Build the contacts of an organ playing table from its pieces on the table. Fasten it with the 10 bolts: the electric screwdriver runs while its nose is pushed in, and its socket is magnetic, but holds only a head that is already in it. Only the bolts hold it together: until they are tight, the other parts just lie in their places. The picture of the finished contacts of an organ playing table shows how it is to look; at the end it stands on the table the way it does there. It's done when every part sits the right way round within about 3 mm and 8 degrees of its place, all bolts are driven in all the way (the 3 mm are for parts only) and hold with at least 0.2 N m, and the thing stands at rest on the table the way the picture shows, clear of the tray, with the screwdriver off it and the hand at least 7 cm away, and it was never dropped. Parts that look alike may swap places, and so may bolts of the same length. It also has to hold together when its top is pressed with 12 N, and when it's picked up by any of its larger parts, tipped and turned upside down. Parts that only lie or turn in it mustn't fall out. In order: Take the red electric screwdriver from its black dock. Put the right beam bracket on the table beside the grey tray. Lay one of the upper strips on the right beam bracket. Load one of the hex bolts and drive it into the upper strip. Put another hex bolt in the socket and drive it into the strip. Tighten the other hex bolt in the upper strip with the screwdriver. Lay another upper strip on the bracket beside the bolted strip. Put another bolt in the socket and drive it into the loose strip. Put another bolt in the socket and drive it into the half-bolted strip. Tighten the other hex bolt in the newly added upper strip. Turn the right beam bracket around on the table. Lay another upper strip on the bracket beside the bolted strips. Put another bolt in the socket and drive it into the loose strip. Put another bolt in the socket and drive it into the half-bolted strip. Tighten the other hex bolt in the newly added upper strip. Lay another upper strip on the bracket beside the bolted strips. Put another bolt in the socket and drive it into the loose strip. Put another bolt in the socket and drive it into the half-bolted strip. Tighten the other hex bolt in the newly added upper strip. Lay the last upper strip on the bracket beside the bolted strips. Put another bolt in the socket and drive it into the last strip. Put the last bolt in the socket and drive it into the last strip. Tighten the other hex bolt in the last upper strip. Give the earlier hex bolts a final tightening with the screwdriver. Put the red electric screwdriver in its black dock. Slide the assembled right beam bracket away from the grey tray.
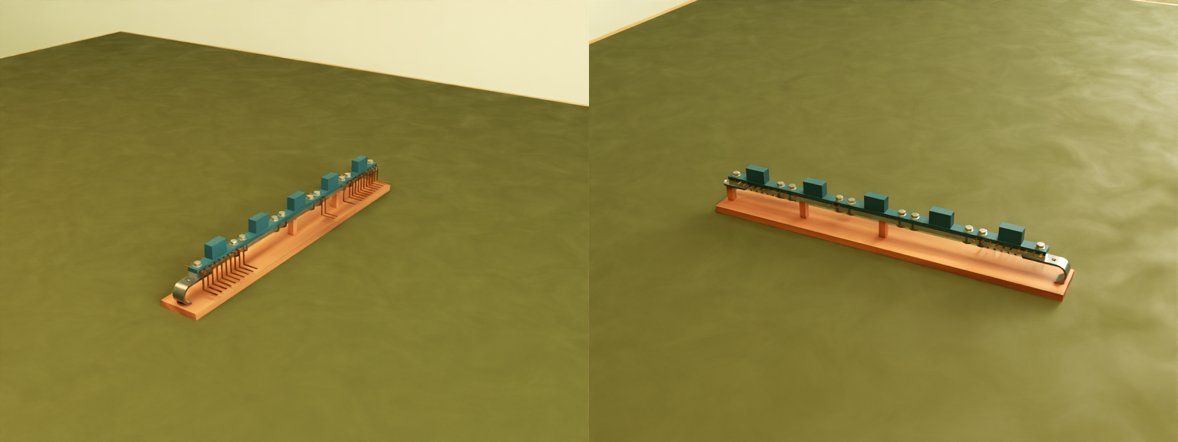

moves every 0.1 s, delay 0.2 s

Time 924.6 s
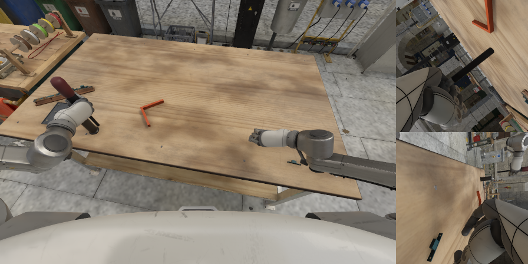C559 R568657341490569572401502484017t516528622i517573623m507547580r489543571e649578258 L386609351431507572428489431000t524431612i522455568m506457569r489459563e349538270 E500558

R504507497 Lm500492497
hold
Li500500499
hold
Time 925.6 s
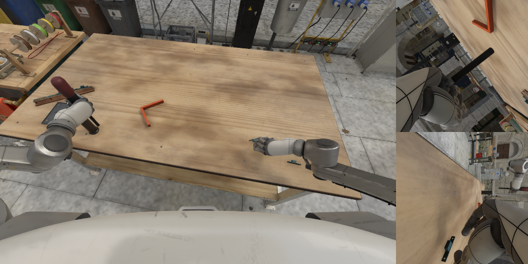C559 R571662338480563575404502473017t516528622i517573623m507547580r489543571e648586247 L386610351431507572428489431000t524431612i522455568m506457569r489459564e349538270 E500558

Lr500499497
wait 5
R499501501500499500500
R498503504
R498505506500499500500 Lr499499497
R497506508500499500500
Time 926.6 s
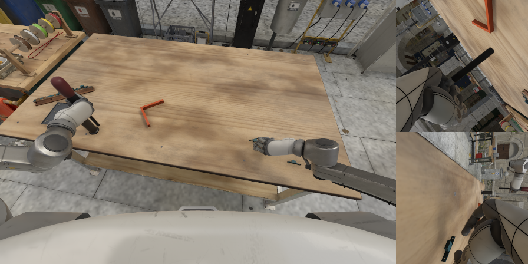C559 R571662338480563575404502473017t516528622i517573623m507547580r489543571e648586248 L386610351431507572428489431000t524431612i522455568m506457569r490459563e349538270 E500558

R496507509500498500500
R496508509500498500500
R496507508
R497506505500499500500
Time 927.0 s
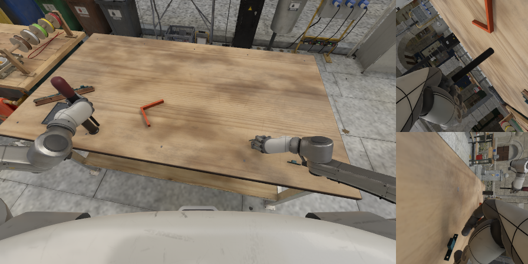C559 R569665342478563574404502471017t516528622i517573623m507547580r489543571e646589252 L386610351431507572428489431000t524431612i522455568m506457569r489459563e349538270 E500558

R498505502
R500504500 Lm500493496
R501503500
R501503499 Lr500498496
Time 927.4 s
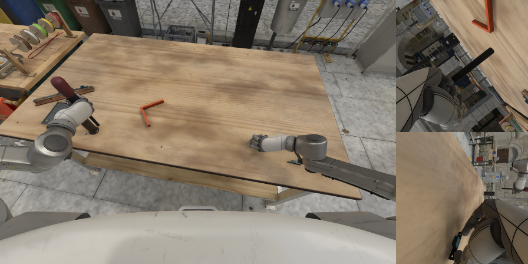C559 R568668345477563574405502469017t516528622i517573623m507547580r489543571e644592255 L386610351431507572428489431000t524431612i522455568m506457569r489459563e349538270 E500558

R500502499
hold
hold
Rt500503500i500498500 Lr500498497
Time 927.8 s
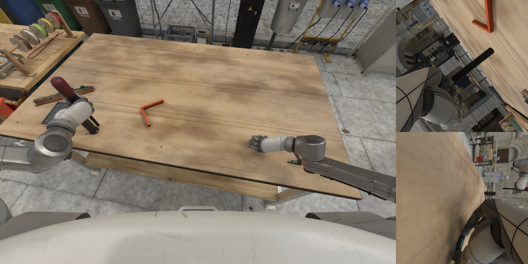C559 R568670345477563574405502469017t516528622i517573623m507547580r489543571e644593255 L386610351431507572428489431000t524431612i522455568m506457569r489459563e349538270 E500558

Rt501505500i501496500
hold
Rt501505500i501496500
Rt501505500i500496500 Lm500492497
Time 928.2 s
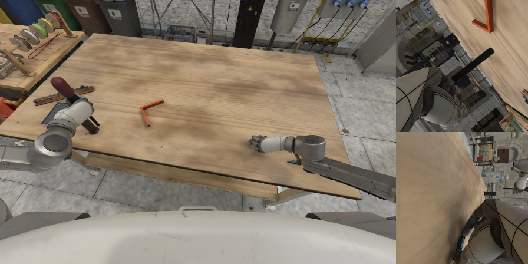C559 R568670345477563574405502469014t516530622i518572623m507547580r489543571e644593255 L386610351431507572428489431000t524431612i522455568m506457569r489459563e349538270 E500558

Rt501505500i500496500
Rt501505500i500496500
Rt500501500i500499500 Li499499498
Rt500501499i500498499m500500498r500500498
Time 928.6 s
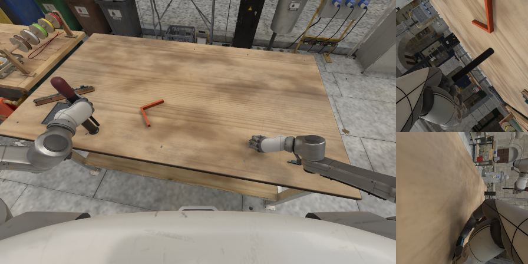C559 R568670345477563574405502469006t517535622i518568624m507547580r489543571e644593255 L386610351431507572428489431000t524431612i522455568m506457569r489459563e349538270 E500558

Rt500501499m500500497r500500497
Rt500503499i500496499m500500497
Rm500500497r500501497
hold
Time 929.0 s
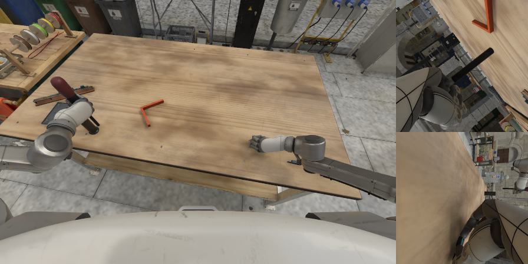C559 R568670345477563574405502469005t517536622i518567624m507547578r489543570e644593255 L386610351431507572428489431000t524431612i522455568m506457569r489459563e349538270 E500558

Rm500500498 Lr500499497
Li500500499
hold
hold
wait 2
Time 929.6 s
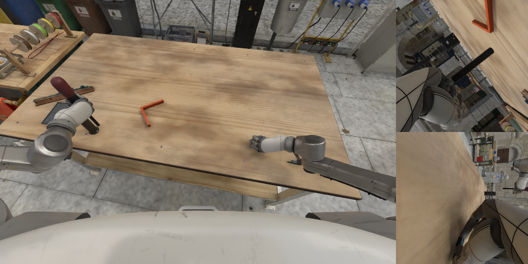C559 R568670345477563574405502469005t517536622i518566624m507547575r489544567e644593255 L386610351431507572428489431000t524431612i522455568m506457569r489459563e349538270 E500558

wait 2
R500499500497500499500
R500498501493500498500 Lr500499498
R499496502487499496500
R499495503481499494500
R499495504477500493500 Lm499493496
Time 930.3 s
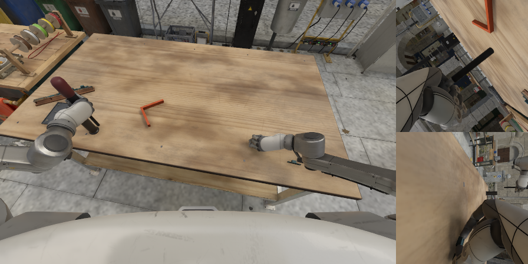C559 R568670345478569569405501469005t517536622i518566624m507547575r489544567e644590259 L386610351431507572428489431000t524431612i522455568m506457569r489459563e349538270 E500558

R500496504475500493500
R500496503475500493500
R500496504475500492500
R500497505474500492500
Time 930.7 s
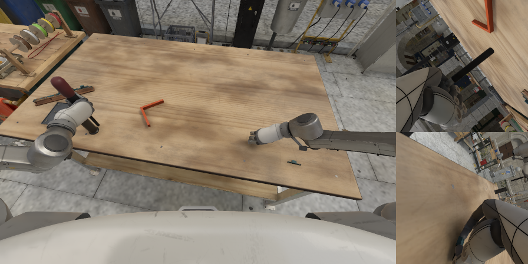C559 R567669345486589543405500468004t517536622i518566624m507547575r489544567e643572281 L386610351430507572428489431000t524431612i522455568m505457569r489459563e349538270 E500558

R500498505474500492500 Li500500498
R499499505475499492500t500503500 Lm500492496
R498499505475499492500t500503500 Lr500499497
R498500504475500492500
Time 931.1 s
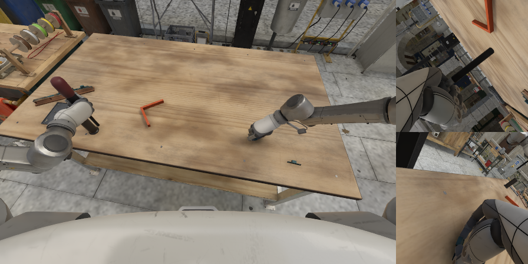C559 R568669346497600508405499468004t517536622i518566624m507547575r489544567e633562301 L386610351430507572428489431000t524431612i522455568m505457569r489459563e349538270 E500558

R498501504475500492500t500503499
R498501504476500493500t500503499
R498502503478500493500t500503499
R498502502483500494500t500503499
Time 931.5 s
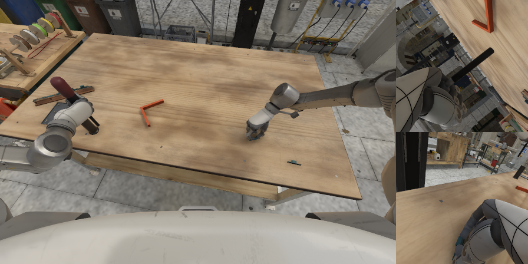C559 R568669346507595471405498469004t517536623i518566624m507547575r489544567e619564316 L386610351431507572428489431000t524431612i522455568m506457569r489459563e349538270 E500558

R499501501489500496500t500503499
R500500499494499498500t500503499
Rt500502499 Lm500492497
Rt500501500i500499500
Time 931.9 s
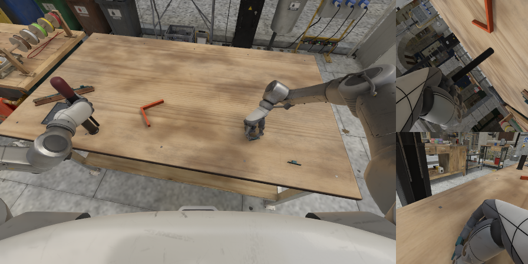C559 R568670346514586451405498469004t517536623i518566624m507547575r489544567e606572322 L386610351431507572428489431000t524431612i522455568m506457569r489459563e349538269 E500558

Rt500499500i500501500
hold
Rt500499500i500501500 Li500500499r499499497
Rt500499500i500501500
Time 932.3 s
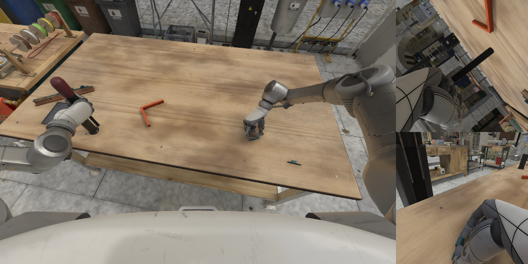C559 R567670346514585450405498469005t517535623i518567624m507547575r489544567e605572323 L386610351431507572428489431000t524431612i522455568m506457569r489459563e349538269 E500558

Rt500497500i500503500
Rt499493500i499506500m500500501r500500501
Rt499494500i499504500m500500503r500499503
Rm500500504r500499504
